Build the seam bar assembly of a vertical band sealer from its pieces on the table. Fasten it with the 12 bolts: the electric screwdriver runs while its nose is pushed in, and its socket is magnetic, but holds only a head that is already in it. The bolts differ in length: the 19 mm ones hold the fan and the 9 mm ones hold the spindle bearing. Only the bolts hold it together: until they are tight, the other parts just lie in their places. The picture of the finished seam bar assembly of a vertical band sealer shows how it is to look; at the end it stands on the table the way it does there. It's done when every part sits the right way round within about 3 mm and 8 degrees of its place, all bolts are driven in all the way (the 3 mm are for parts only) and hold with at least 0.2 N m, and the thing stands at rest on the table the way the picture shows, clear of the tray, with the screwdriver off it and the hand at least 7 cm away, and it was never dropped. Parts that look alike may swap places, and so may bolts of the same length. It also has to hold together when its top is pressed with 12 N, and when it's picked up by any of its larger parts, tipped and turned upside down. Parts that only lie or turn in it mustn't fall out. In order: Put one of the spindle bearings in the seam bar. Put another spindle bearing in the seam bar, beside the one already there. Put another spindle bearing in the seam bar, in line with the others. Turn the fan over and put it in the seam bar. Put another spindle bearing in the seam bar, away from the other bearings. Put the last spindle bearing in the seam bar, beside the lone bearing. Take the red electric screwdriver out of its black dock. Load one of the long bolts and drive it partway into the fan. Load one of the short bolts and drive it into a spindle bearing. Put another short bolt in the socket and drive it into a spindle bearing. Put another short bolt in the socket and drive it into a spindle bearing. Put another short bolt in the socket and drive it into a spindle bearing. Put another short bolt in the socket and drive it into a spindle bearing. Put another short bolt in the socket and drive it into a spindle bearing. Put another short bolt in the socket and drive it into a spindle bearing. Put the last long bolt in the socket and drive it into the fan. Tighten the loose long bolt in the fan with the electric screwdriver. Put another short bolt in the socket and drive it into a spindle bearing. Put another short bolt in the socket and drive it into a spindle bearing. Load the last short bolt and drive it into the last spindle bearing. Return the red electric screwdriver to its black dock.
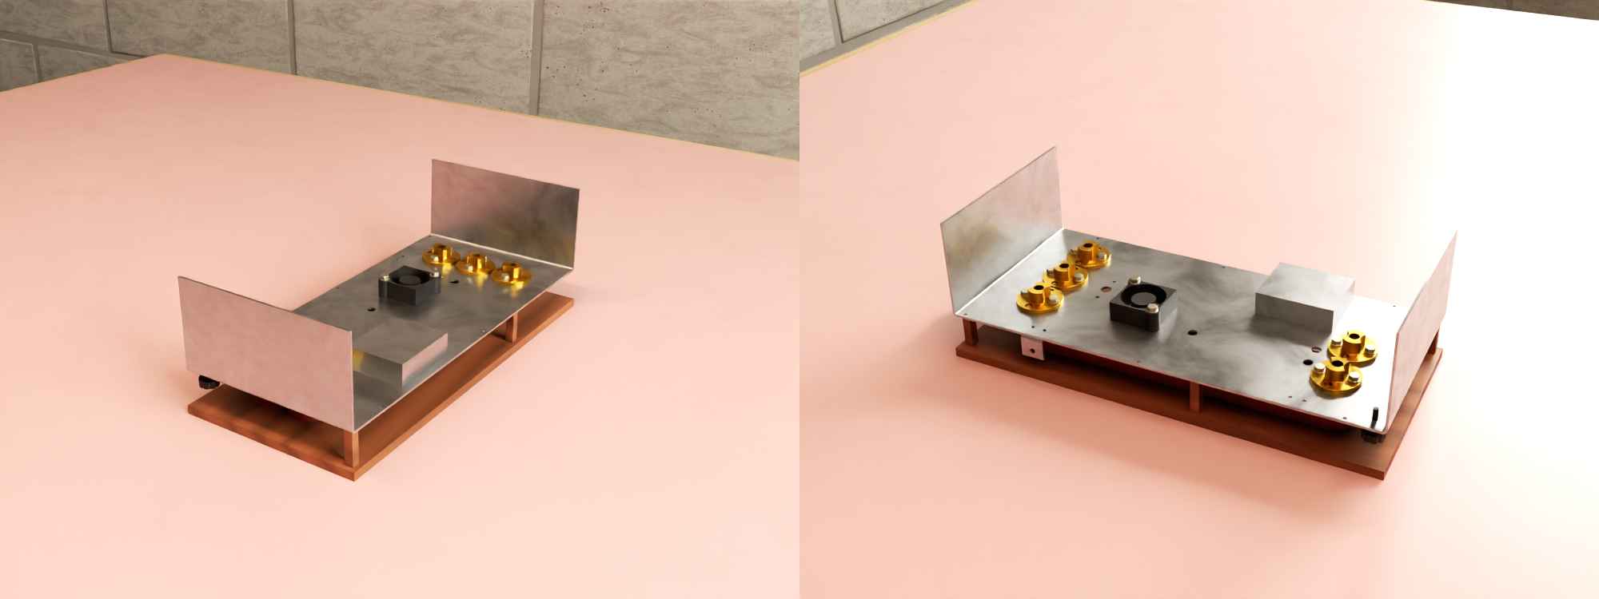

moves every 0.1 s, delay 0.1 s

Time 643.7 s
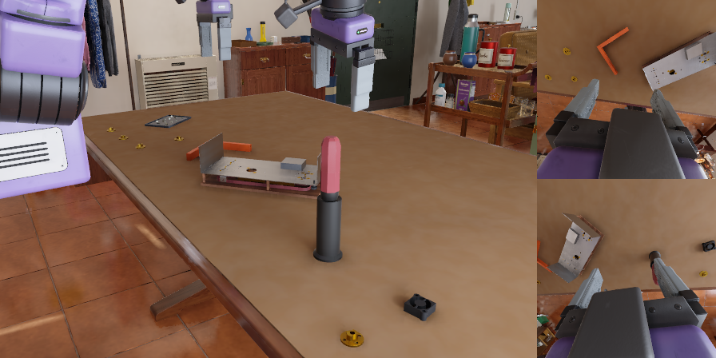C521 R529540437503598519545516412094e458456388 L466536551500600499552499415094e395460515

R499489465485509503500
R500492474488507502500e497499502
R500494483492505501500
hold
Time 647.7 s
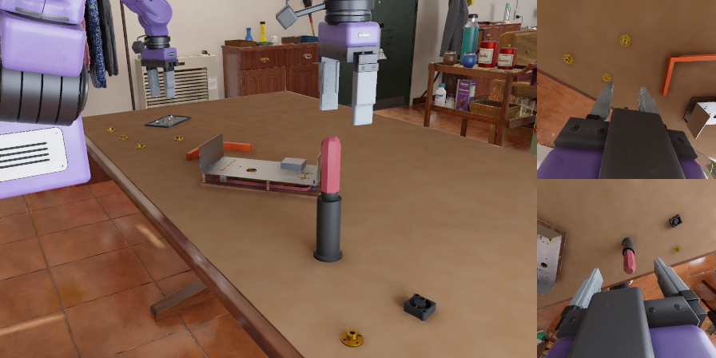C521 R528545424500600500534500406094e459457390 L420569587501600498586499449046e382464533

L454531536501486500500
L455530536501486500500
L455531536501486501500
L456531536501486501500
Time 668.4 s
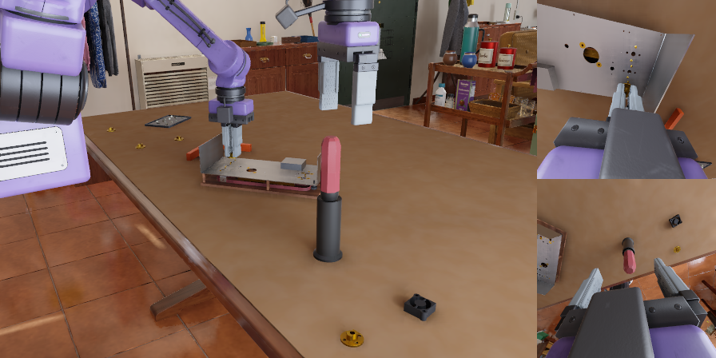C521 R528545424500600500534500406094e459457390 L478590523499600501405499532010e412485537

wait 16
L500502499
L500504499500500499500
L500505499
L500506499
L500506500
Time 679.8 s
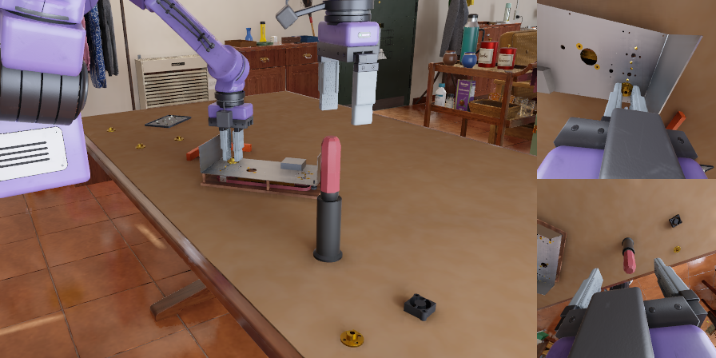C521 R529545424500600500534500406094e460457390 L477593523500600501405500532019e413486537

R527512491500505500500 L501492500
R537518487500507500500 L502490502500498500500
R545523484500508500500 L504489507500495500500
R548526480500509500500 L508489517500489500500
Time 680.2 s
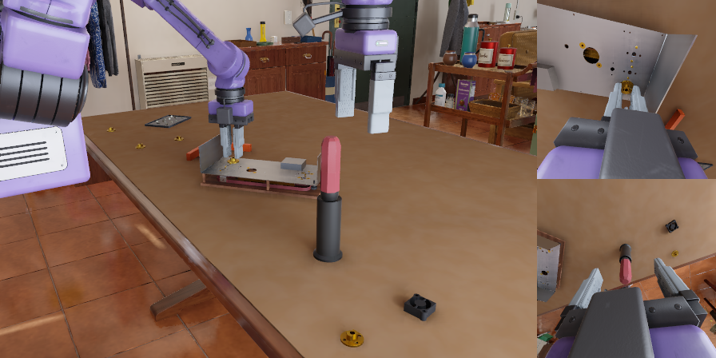C521 R538549421499600500529500404094e468461391 L478590523500600501405500531019e412484537

R549528476500509499460 L512492528500483500500
R545529470500510499460 L516495539500476500500
R539531464500510499464 L520499549500469500500
R532532457500510499500 L522502556500464500500
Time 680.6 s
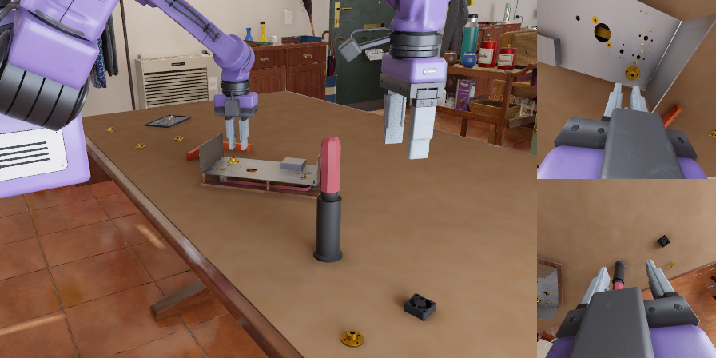C521 R553558413499600500519500402046e480470391 L482587532500600501401500512019e413486537

R524534453500510499500 L524503560500462500527
R515535450500510499500 L521503561500462500500
R505536450500509499500 L516502562500462500500
R494535451500509499500 L508502562500461500500
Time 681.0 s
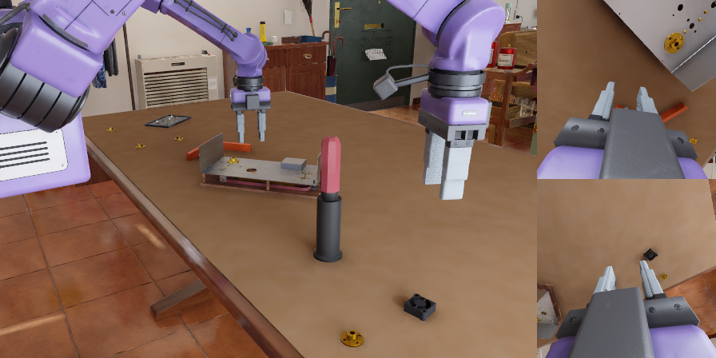C521 R560569398499600500507501400046e487476386 L489588552499600500405499470046e417494539

R484533452500510500500 L500502562500461500500
R475531455499510500500 L489501562501461500500
R468530459499510500500 L479501562501461499500
R461530463499509500500 L470500559501461499500
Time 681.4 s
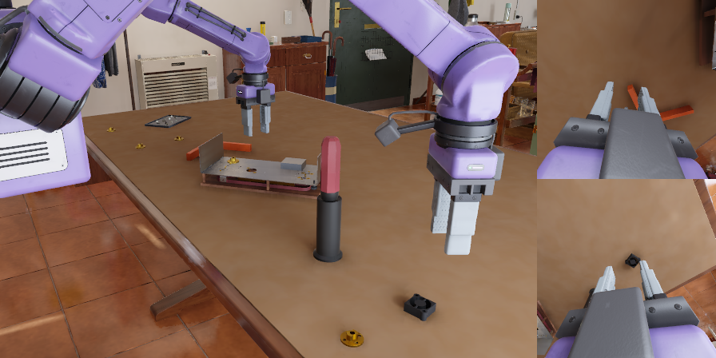C521 R556580382500600500496500400046e486477379 L489589572499600499427499432046e418501542

R456529467500510500500 L463500555501461499500
R455527472500509500500 L457500548500462500500
R458524476500508500500 L452499542500462500500
R465518482500506500500 L448499537500462500500
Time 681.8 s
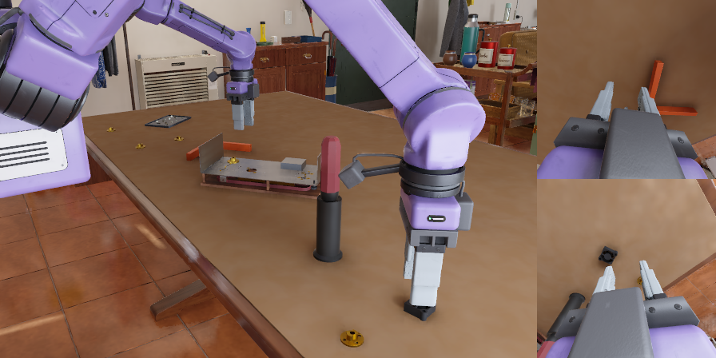C521 R542590372500600500486500401046e483474375 L477589589500600499463499407046e411500548

R474513487500505500500 L445499533500461500500e470483514
R483508492 L443500526500461501500
L441501516500461501500
L439503505500461501500
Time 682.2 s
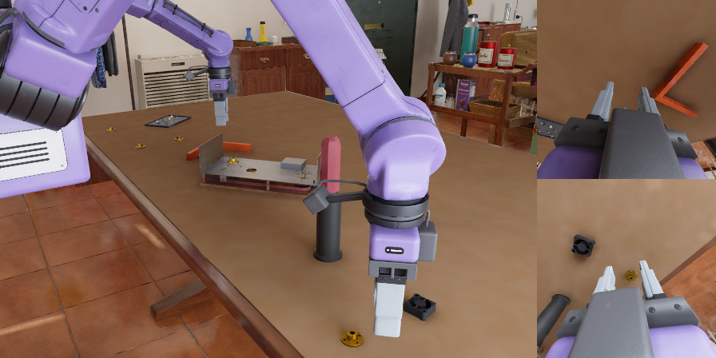C521 R534594368500600500481500402046e481473373 L459589599500600499507499400046e401493551

L436504495500461500500
L434506488500461500500
L433506484500462500500
L434507484499462500500
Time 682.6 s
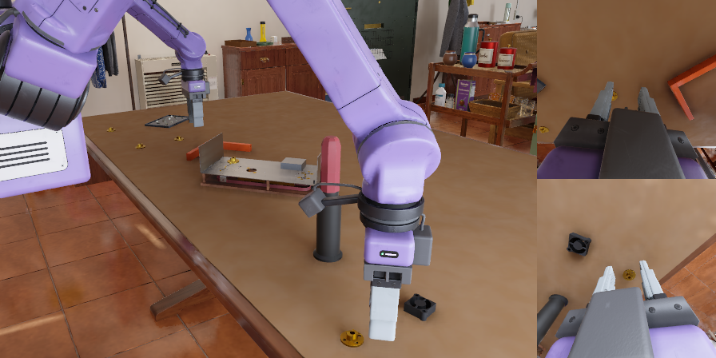C521 R533594367500600500480500402046e481473373 L438590598501600500549499413046e391483549

L436506484499462500500
L440507485499464501500
L446506486500467501500
L457505489500473501500
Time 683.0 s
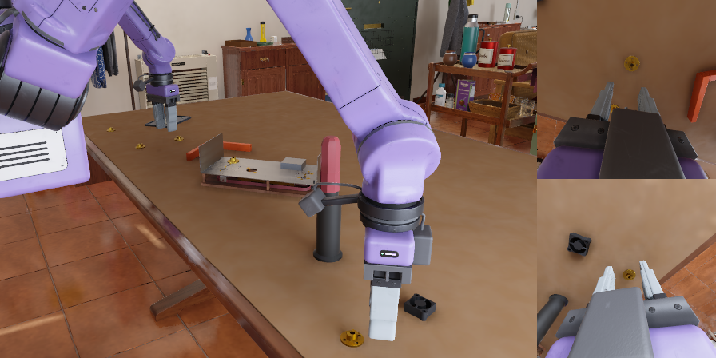C521 R533594367500600500480500402046e481473373 L418593593501600499581499441046e385475546

L468504493500480501500
L480502496500488500500
hold
hold
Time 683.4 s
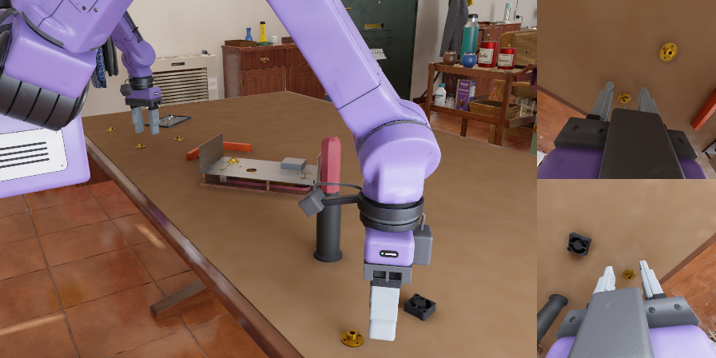C521 R533594367500600500480500402046e481473373 L407594590501600500592499460046e383473544

hold
hold
hold
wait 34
L500500499499503500500
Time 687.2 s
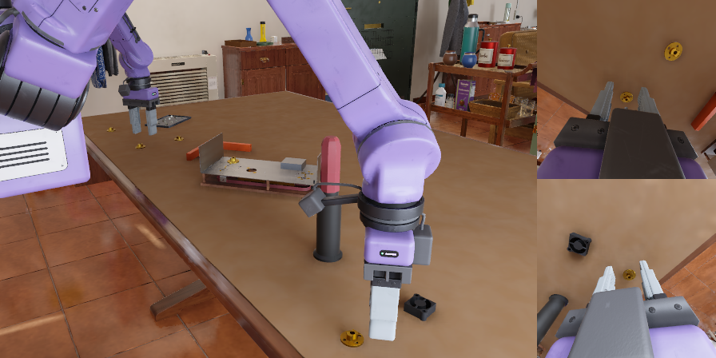C521 R533594367500600500480500402046e481473373 L407594590501600500592499461046e383473544

L500501498499507500500
L499502496500514500500
L498503493500520500500
L498504490500528500500
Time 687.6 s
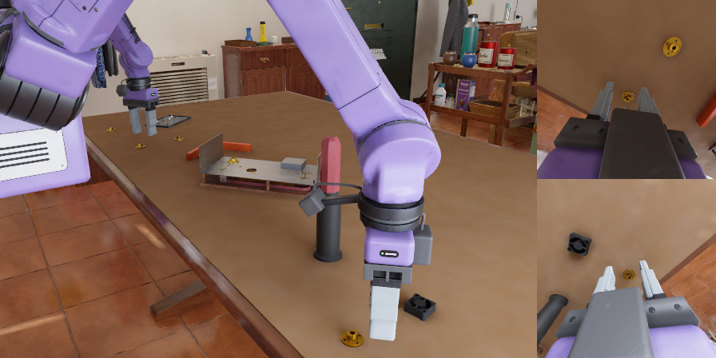C521 R533594367500600500480500402046e481473373 L407594589501600499586499449046e381473545

L498504488500534500500
L497504487500539500500
L497504486500540500478
L497505487500537501500e483502505
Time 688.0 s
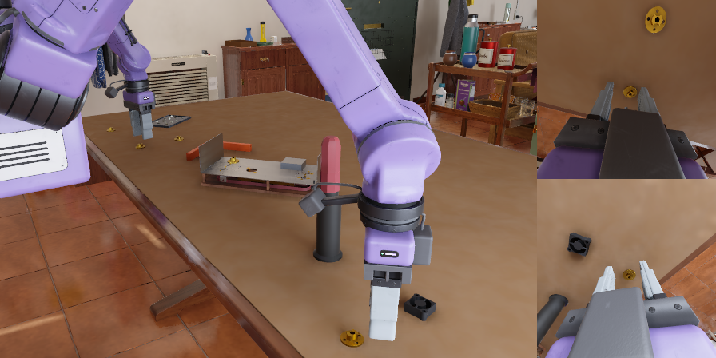C521 R533594367500600500480500402046e481473373 L406596585500600499559499419025e376473546

L498507489500533500500
L499508491500526500500
L499509493500518500500
L499507496500511500500
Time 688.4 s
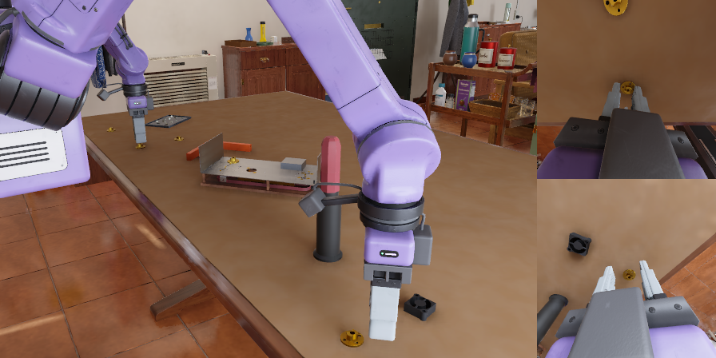C521 R533594367500600500480500402046e481473373 L405598582500600499530499405024e372474547

L499506498
hold
L500502500
hold
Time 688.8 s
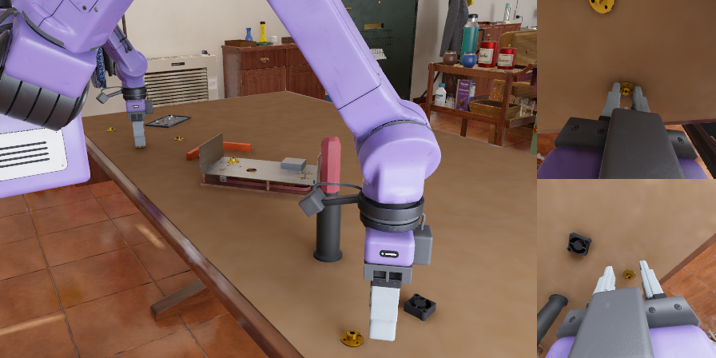C521 R533594367500600500480500402046e481473373 L405600582500600499525499403024e372475548

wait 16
L500502500
L499503500
L499504500
L499504500
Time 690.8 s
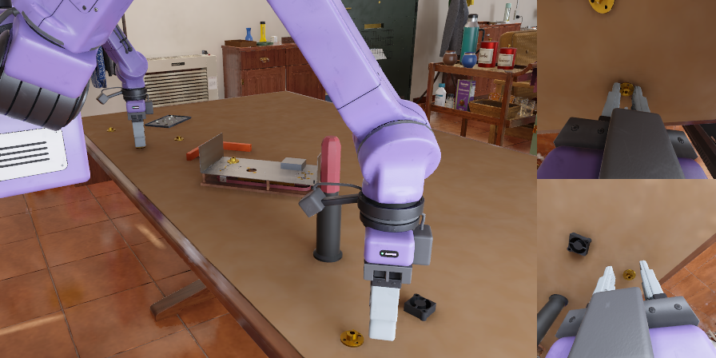C521 R533594367500600500480500402046e481473373 L405600582500600499526499403024e373476549

L500503500
L500503500
hold
L500500500
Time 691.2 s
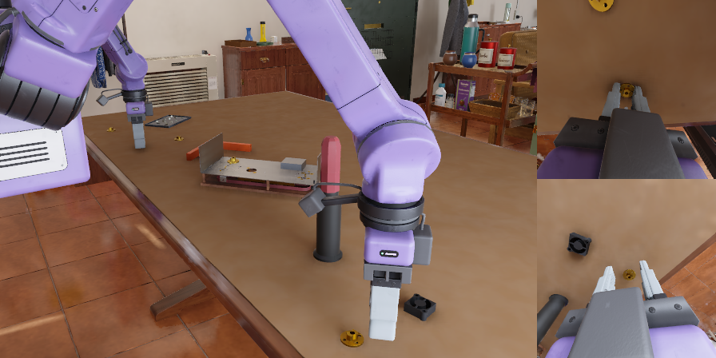C521 R533594367500600500480500402046e481473373 L405601582500600499526499403024e373476549

hold
hold
hold
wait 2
L500500500500500500476
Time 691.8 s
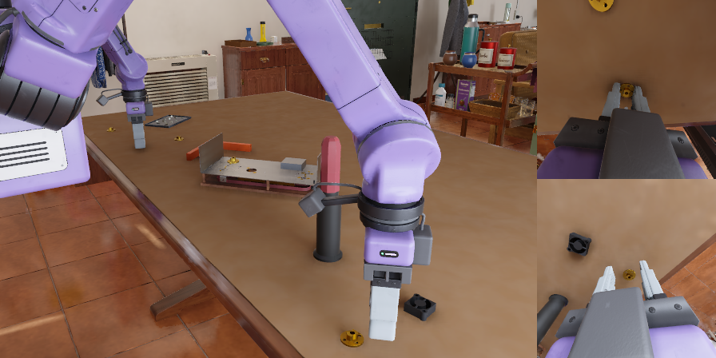C521 R533594367500600500480500402046e481473373 L405601582500600499526499403024e373476549

hold
hold
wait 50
L500498500
L500496500
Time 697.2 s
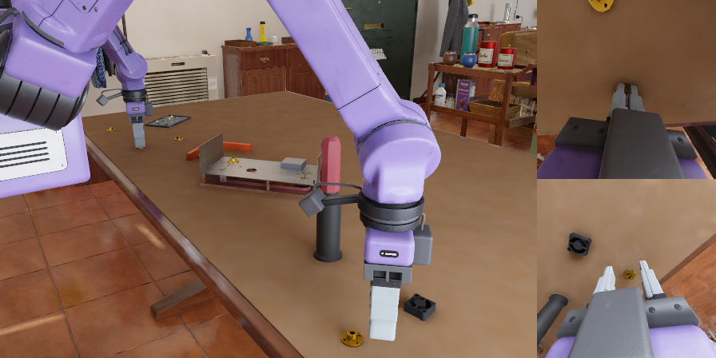C521 R533594367500600500480500402046e481473373 L405601582500600499526499403010e373476549

L500492500
L501488500
L503482501500503500500
L507475502500506500500
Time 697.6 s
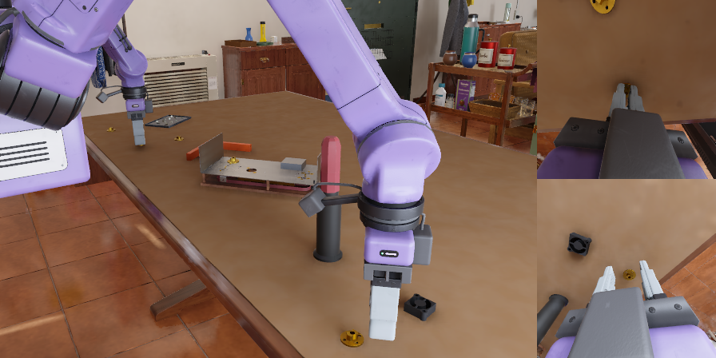C521 R533594367500600500480500402046e481473373 L405598582500600499525499403010e372474547

L514467504500512500500
L521462506500517500500
L529459507500522501500
L537461507500526501500
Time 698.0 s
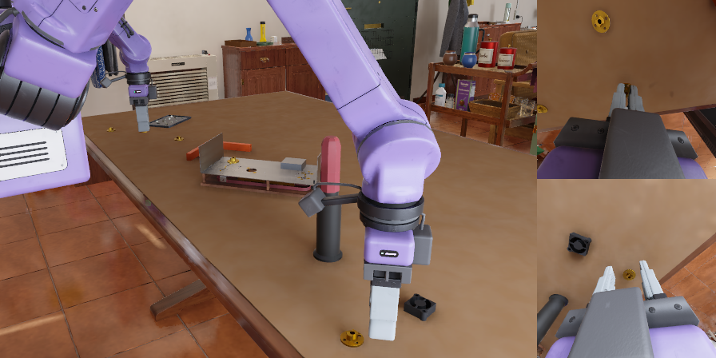C521 R533594367500600500480500402046e481473373 L411586584500600499508499400010e368471544

L545467505500528500500
L551475502500530500500
L556485497500530500500
L558491492500530500500
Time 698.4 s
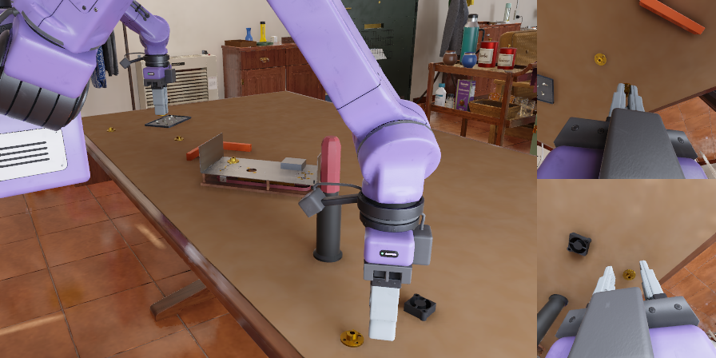C521 R533594367500600500480500402046e481473373 L427577585499600499476499403010e372472545

L559496486500530499500
L559498480500530499500
L558499475500530499500
L557500470500530499500
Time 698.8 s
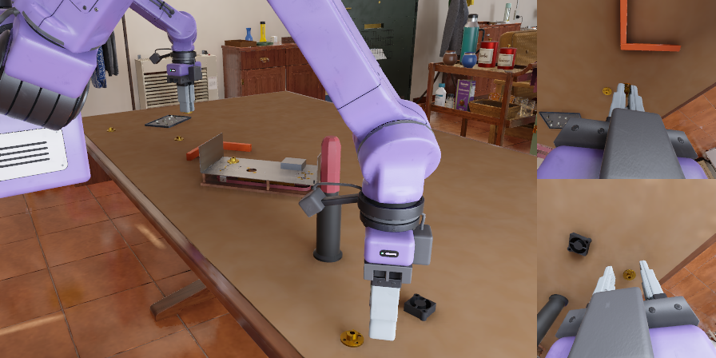C521 R533594367500600500480500402046e481473373 L446576579498600500445499417010e383476547

L554500466500530499500
L551500462500530499500e529511497
L547500457500530499500
L543500452500530499500
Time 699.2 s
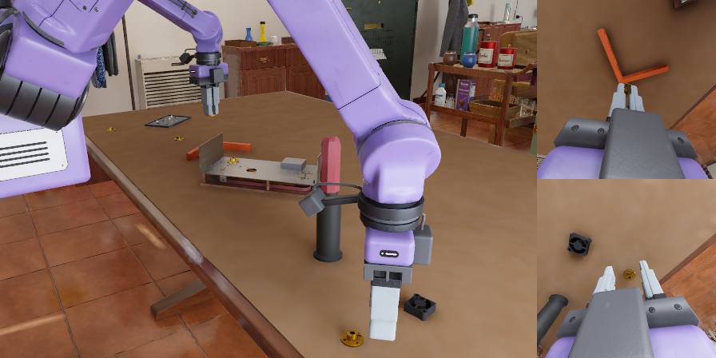C521 R533594367500600500480500402046e481473373 L463576568499600500420499440010e393480546

L539500447500530499500
L535500444499530500500
L529500442499530500500
L522501441499530500500
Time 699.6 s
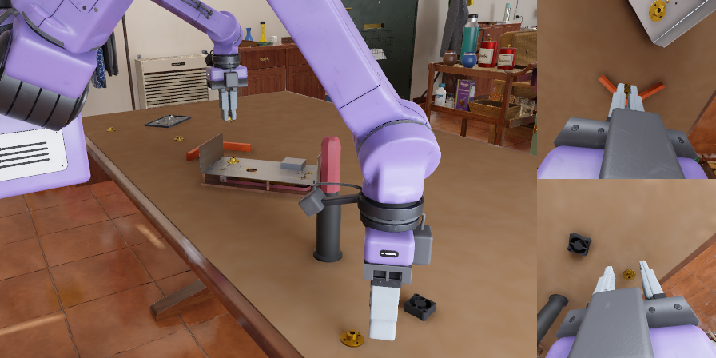C521 R533594367500600500480500402046e481473373 L475576550499600500404499471010e402481542

L514502440500530499500
L507505439500530499500
L499510441500529500500
L494515446499528500500
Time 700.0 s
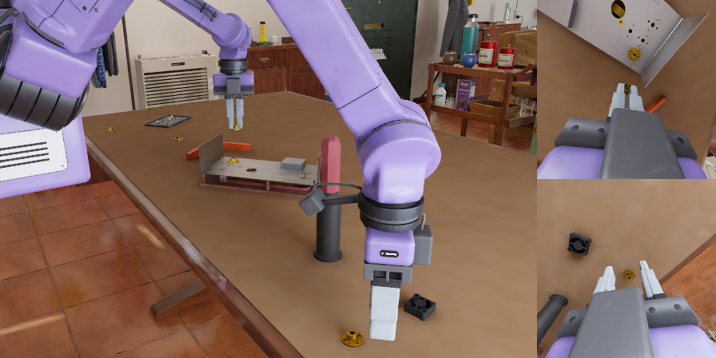C521 R533594367500600500480500402046e481473373 L479577531500600501400500504010e407480537

L489521455499525500500e508504498
L489523466499520500500
L491523477500514500500
L494521486500509500500
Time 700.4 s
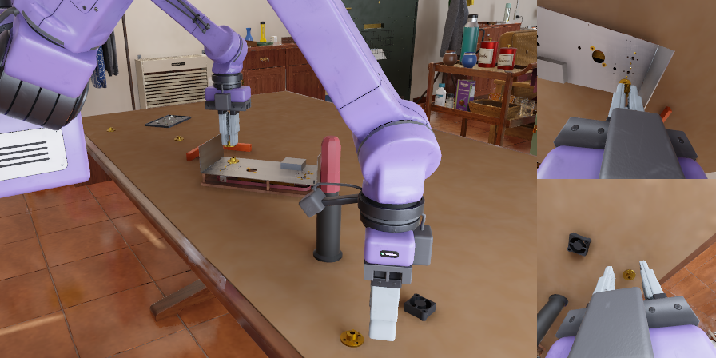C521 R533594367500600500480500402046e481473373 L476584518499600500404499529010e409481536

L497518492
L500514496
L500511499
L501507500
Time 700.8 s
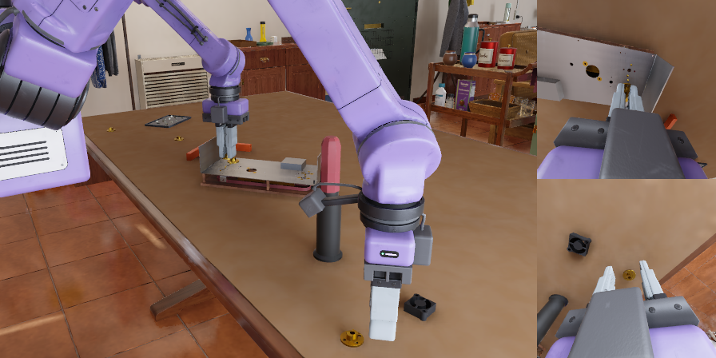C521 R533594367500600500480500402046e481473373 L475590516499600501405499533010e412484536

hold
hold
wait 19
L500502500
L500504499
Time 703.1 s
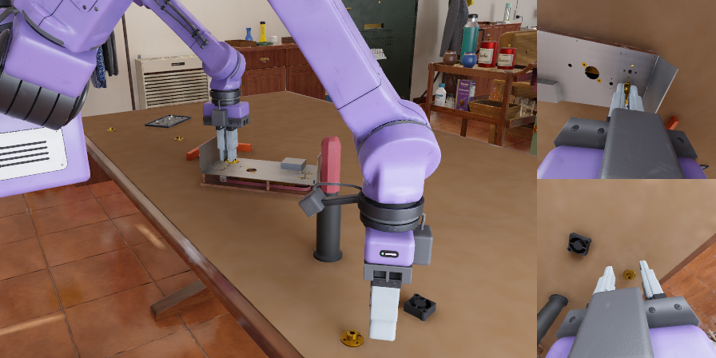C521 R533594367500600500480500402046e481473373 L476590516499600501405499533010e412484536

L499506499
L499506500500500499500
L499506500
L500505500
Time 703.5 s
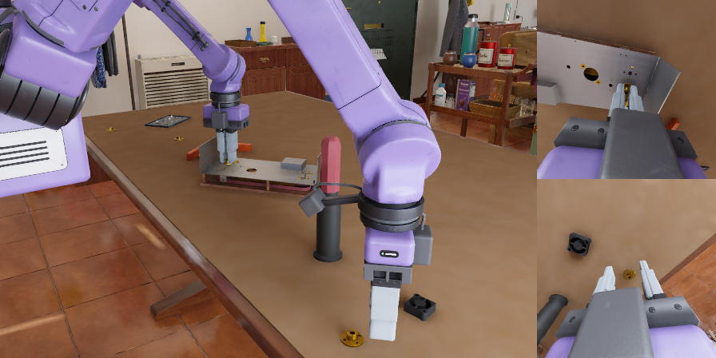C521 R533594367500600500480500402046e481473373 L475592516500600501405500533010e413485536

L500504500
L500503500
L500503500
L500504500
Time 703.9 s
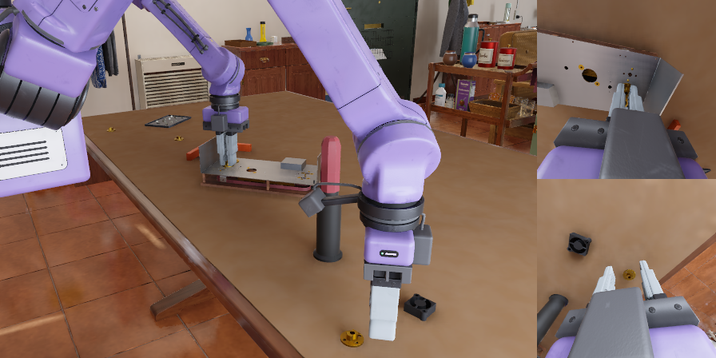C521 R533594367500600500480500402046e481473373 L475593516500600501405500533010e413485536

L500500500
hold
hold
hold
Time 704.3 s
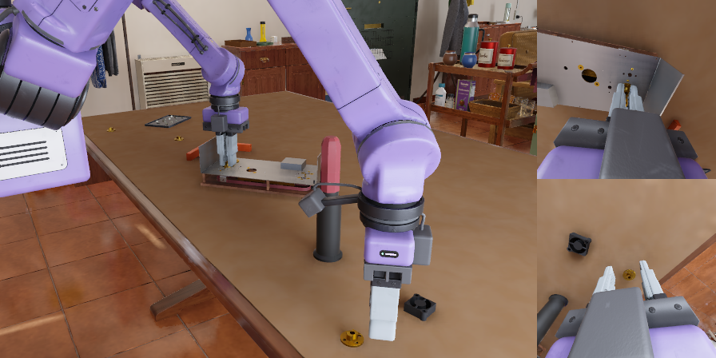C521 R533594367500600500480500402046e481473373 L475594516500600501405500533010e413485536

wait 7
L500500500500500500515
L500500500500500500509
hold
L501499500
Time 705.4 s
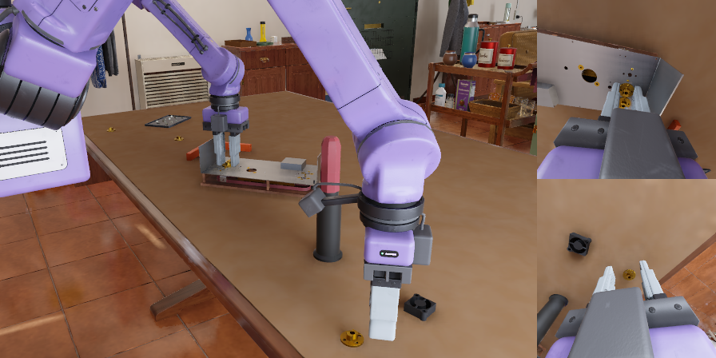C521 R533594367500600500480500402046e481473373 L475594516500600501405500533019e413485536

L500498500
L500497500
hold
hold
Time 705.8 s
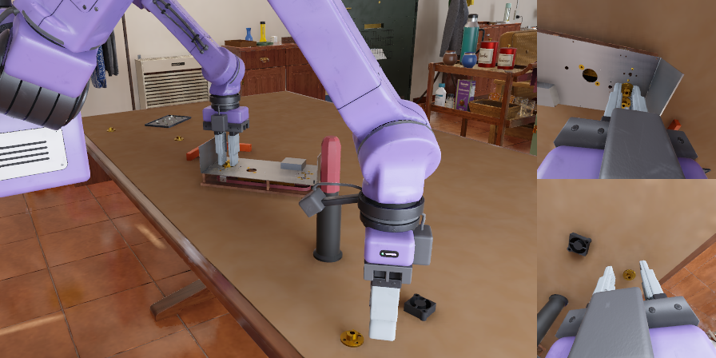C521 R533594367500600500480500402046e481473373 L475593516500600501405500533019e413485536

hold
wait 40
R502498501 L500499500
R506496504500499500500 L500497500
R514492509500497500500 L500495500
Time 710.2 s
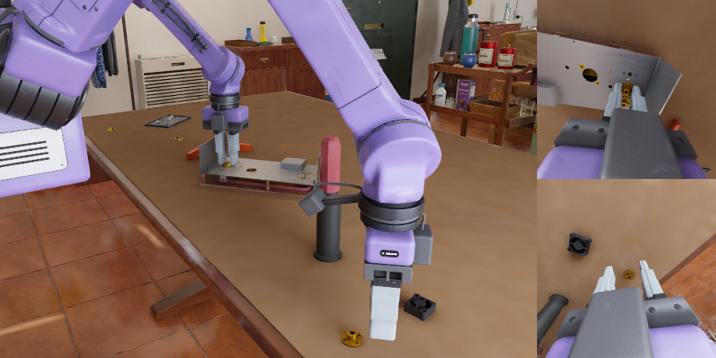C521 R534594368500600500481500402046e481473374 L475593516500600501405500533019e413485536

R523489514500495500500 L500492500
R533489519500494500500 L501489502500498500500
R542492524500493500500 L503486505500496500500
R545498527500492500500 L507483512500490500500
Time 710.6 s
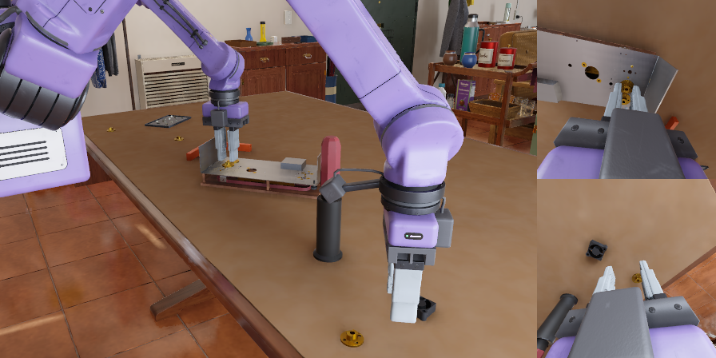C521 R543591373500600500487500401046e484475376 L476589516500600501405500531019e412483536

R544505527500492500500 L511482521500484500500
R537509523500493500500 L515482532500476500500
R528510517 L518484543500469500500
R518508511500497499500 L519486551500464500500
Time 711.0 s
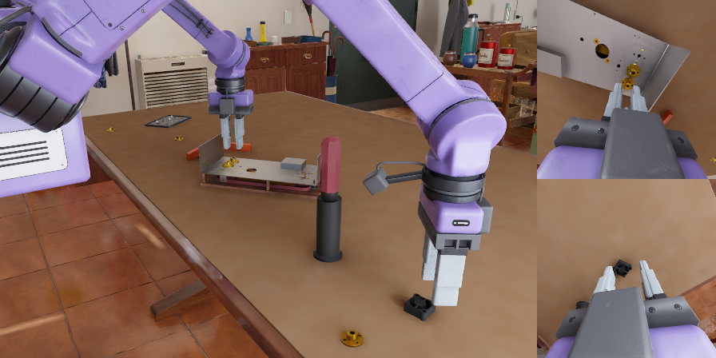C521 R556593381499600500495500400046e492483380 L480584525500600501400500508019e410482536

R509505506 L517490558500461500500
L513494561500460500500
L509497562500460500500
L504499563500460500527
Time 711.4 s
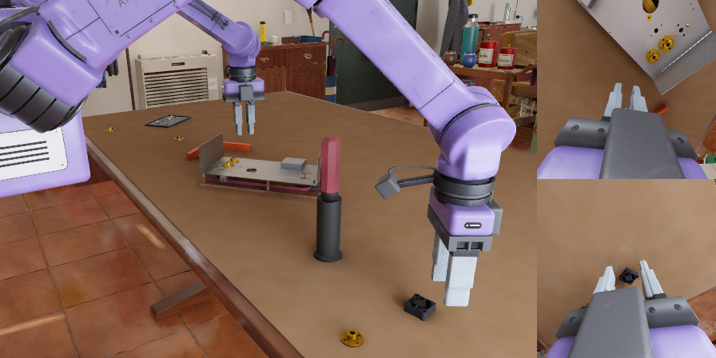C521 R558594382500600500496500400046e493485381 L485581544500600500407500464019e412485537

L498500563500460500500
L493500563500459500500
L489499562500459500500
L486498560501459500500
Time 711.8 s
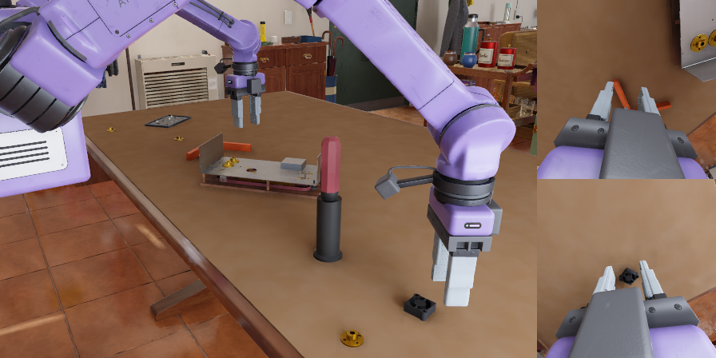C521 R558594382500600500496500400046e493485381 L483581565499600499433499426046e412489541

L482499559501460500500
L476500557501460500500
L470501556500460500500e487509516
L465501553500460500500
